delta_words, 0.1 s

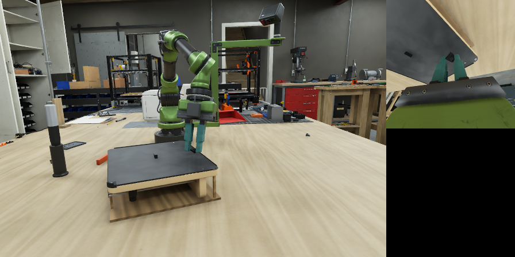R -5 179 613, -14 97 -20, 96 8 -27, 20. Camera 301, -1 20 98, 100 3 0

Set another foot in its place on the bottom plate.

R right 22 up 2 near 36 cw 5 tipleft 2 close 5
